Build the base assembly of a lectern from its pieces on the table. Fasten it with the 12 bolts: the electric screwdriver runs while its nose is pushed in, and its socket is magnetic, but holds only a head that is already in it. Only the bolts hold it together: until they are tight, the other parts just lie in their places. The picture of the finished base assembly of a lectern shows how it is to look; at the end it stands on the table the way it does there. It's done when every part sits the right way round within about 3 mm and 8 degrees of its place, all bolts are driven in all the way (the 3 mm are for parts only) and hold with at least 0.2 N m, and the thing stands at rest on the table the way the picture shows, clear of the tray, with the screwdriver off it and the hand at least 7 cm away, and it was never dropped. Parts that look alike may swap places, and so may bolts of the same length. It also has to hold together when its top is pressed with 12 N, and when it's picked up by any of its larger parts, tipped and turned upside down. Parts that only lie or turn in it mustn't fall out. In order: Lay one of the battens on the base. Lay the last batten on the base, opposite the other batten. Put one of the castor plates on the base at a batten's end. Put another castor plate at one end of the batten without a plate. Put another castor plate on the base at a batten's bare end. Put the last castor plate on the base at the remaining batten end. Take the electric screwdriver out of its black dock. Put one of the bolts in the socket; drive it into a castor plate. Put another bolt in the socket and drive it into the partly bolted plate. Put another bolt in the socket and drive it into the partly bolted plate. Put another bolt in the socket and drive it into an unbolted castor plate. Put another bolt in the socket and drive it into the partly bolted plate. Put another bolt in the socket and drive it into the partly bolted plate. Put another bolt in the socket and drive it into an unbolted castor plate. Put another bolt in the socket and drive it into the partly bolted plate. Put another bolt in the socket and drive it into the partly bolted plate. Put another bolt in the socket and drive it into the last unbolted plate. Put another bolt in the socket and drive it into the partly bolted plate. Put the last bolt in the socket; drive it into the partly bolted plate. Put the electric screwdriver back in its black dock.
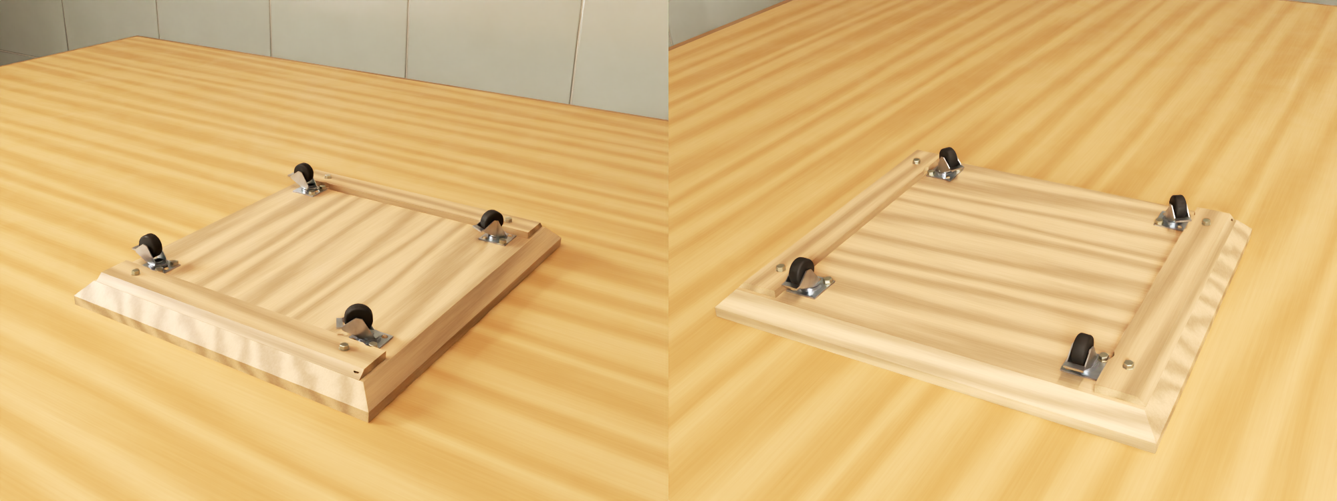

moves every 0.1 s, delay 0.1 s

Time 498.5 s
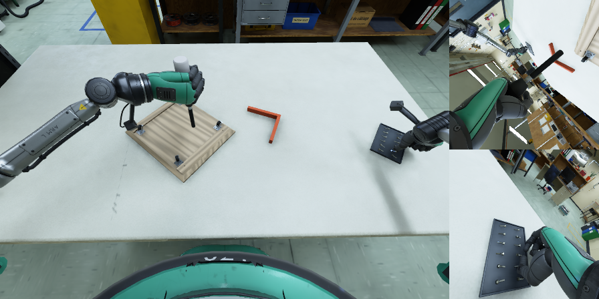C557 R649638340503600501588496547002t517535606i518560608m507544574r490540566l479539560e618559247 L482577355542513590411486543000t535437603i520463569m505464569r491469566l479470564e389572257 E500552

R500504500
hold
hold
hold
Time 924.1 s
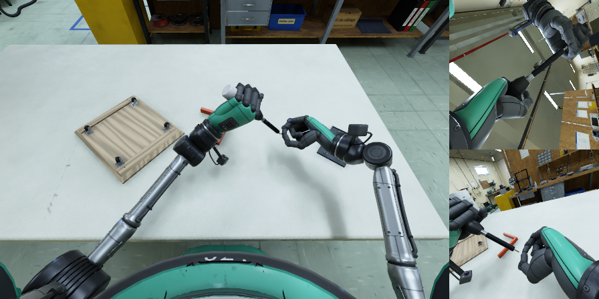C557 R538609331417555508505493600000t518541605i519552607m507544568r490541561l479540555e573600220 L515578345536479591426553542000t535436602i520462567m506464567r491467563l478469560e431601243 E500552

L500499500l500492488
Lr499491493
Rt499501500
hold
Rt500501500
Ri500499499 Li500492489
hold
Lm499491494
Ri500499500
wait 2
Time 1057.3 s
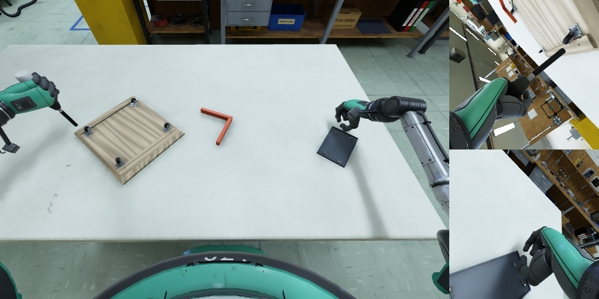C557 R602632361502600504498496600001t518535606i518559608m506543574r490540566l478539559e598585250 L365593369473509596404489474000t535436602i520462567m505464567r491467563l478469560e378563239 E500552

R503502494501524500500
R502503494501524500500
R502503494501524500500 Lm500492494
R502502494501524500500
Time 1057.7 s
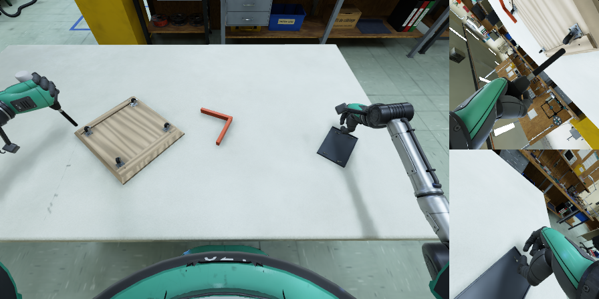C557 R603633358503600505534494594001t518535606i518559608m506543574r490540566l478539559e592590247 L365593369473509596404489474000t535436602i520462567m505464567r491467563l478468560e378563239 E500552

R502502494500524500500
R502502494500524500500
R502502495501524499500
R502502496501520499500 Li500492489
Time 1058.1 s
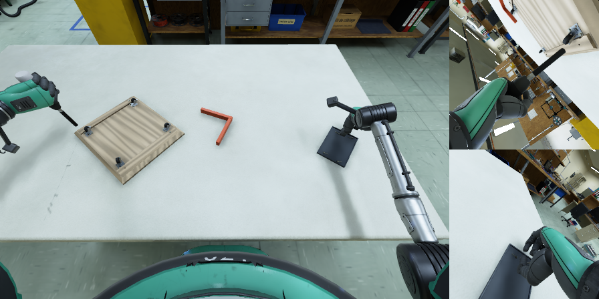C557 R605633356505600506565492576001t518535606i518559608m506543574r490540566l478539559e584594248 L365593369473509596404489474000t535436602i520462567m506464567r491467563l478468560e378563239 E500552

R501502497500515500500 Ll499490488
R501501498499508500500
hold
R500500500500501500500
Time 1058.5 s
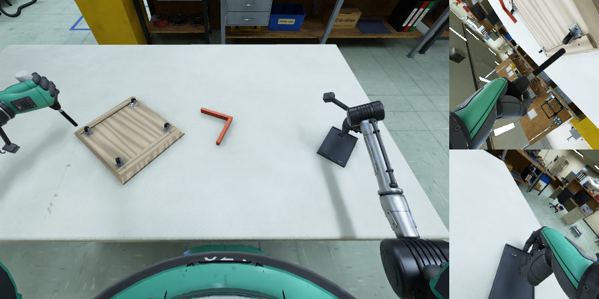C557 R605634355506600505575492566001t518535606i518559608m506543574r490540566l478539559e581595250 L365593369473509596404489474000t535436602i520462567m506464567r491467563l478469560e378563239 E500552

hold
hold
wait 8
R500500500500499500500
R499502501500498500500
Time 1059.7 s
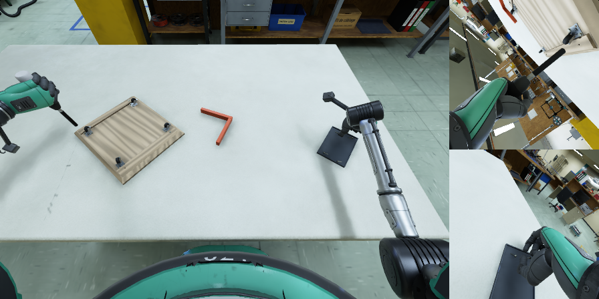C557 R605634355506600505575492566001t518535606i518559608m506543574r490540566l478539559e581595250 L365593369473509596404489474000t535436602i520462567m506464567r491467563l478469560e378563239 E500552

R497504502500497500500
R495506504500495500500
R495508505500494500500
R496508504500496500500
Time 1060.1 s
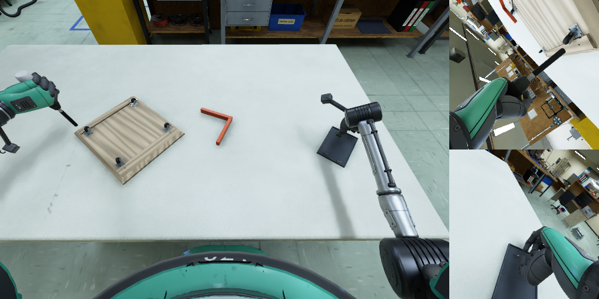C557 R603636356506600505571492570001t518535606i518559608m506543574r490540566l478539559e581595251 L365593369473509596404489474000t535436602i520462567m506464567r491467563l478469560e378563239 E500552

R498507502500497500500
R499506501
R500504500
hold
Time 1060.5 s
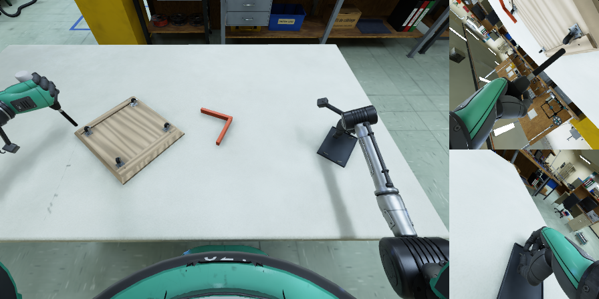C557 R602639357506600505568492573001t518535606i518559608m506543574r490540566l478539559e581595251 L365593369473509596404489474000t535436602i520462567m506464567r491467563l478469560e378563239 E500552

hold
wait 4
R500501500
R500502500
R500503500
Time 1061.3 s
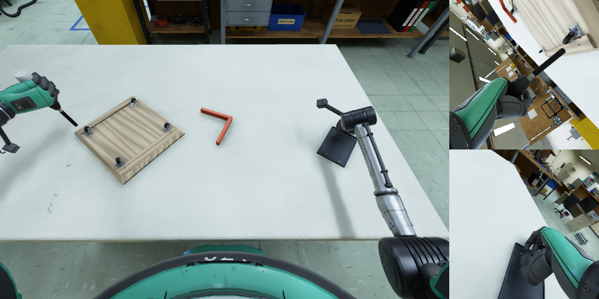C557 R602640357506600505568492573001t518535606i518559608m506543574r490540566l478539559e581595251 L365593369473509596404489474000t535436602i520462567m506464567r491467563l478469560e378563239 E500552

R500503500
R500503500
R500503499
R500503499
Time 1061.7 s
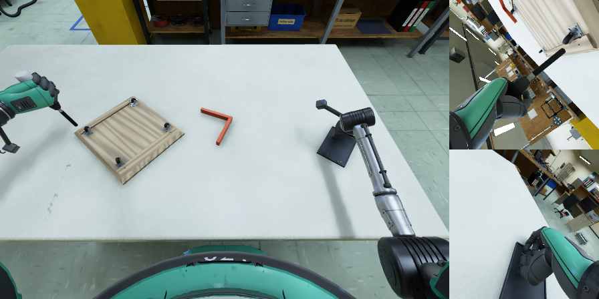C557 R602641358506600506568492573001t518535606i519559607m506543574r490540566l478539559e581595251 L365593369473509596404489474000t535436602i520462567m506464567r491467563l478469560e378563239 E500552

Rt500501500
Ri500499500r500500499
Rt500504498i500497499m500500498r500500498l500500499
R500504499t501506497i501495498m500500497r500500497l501500497
Rm500500497r500500497 Ll500489488
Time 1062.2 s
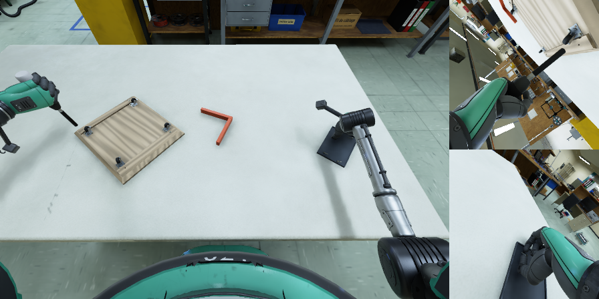C557 R602641358506600506568492573000t518538605i519556606m506543572r490540565l479539558e581595251 L365593369473509596404489474000t535436602i520462567m506464567r491467563l478469560e378563239 E500552

Ri500497499m500500497r500500497l501501497
Rt500502500i500498500m500500497r500500497l501500498
R499503498m500500497r500500497l500500498 Lm499491494
R497503496m500500497r500500497l500500498
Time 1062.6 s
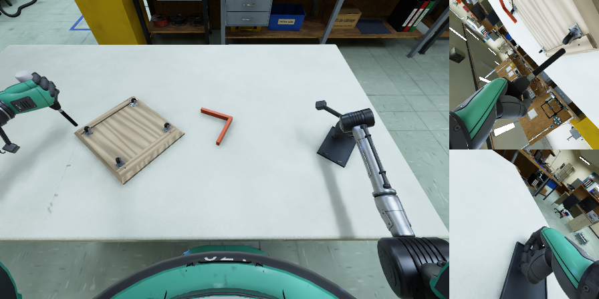C557 R602641357506600506568492573000t518541604i519555606m506544568r490540561l479539555e581595251 L365593369473509596404489474000t535436602i520462567m505464567r491467563l478468560e378563239 E500552

R496504495t500501500i500499500m500500497l500500498
R495504494t500500501m500500497r500501498l500501498
R495504494t500499501i500500501m500501499l500501499
R495503495t499498501m500500501r500501500l500501501
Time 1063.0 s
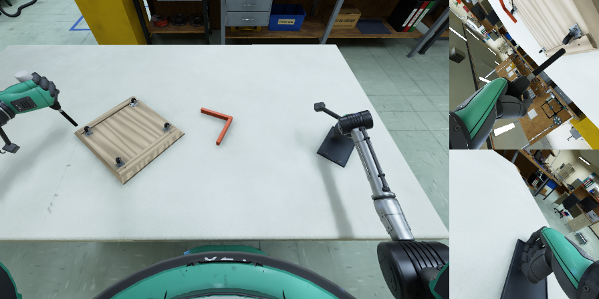C557 R601641356506600506568492573000t518541604i519555606m506544565r490541558l479540553e580596249 L365593369473509596404489474000t535436602i520462567m505464567r491467563l478468560e378563239 E500552

R497503496t499497502i499501502m500500504r500500503l500500503 Ll499490488
R498504497m500500505r500500504l500499504
Rt500497502i500502501m500500505r500500504
Rt500498501i500500501r500500503l500499502
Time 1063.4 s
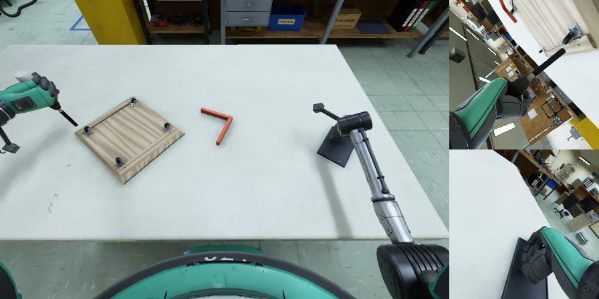C557 R600641355506600506568492573000t518540605i519556607m506544570r490541562l478540556e580596248 L365593369473509596404489474000t535436602i520462567m505464567r491467563l478469560e378563239 E500552

Rt500501500i500498500
Rt500503499i500495498m500500498r500500498l500500499 Lm500492494
Rt501504498i501495498m500500497l501501498
Rt500501500i500498500m500500497r500500497
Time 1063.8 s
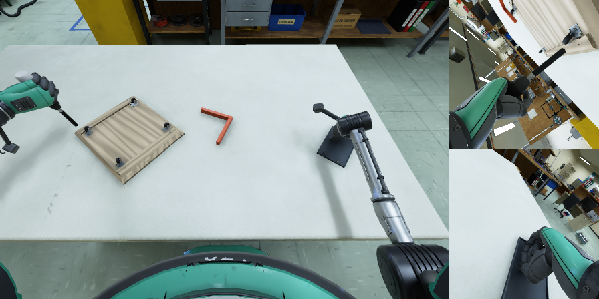C557 R600641355506600506568492573000t518541604i519554606m506544569r490541562l479540556e580596248 L365593369473509596404489474000t535436602i520462567m505464567r491467563l478469560e378563239 E500552

Rm500500497r500500497l501501498
Rr500501498
Rl500500499
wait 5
Re458512503
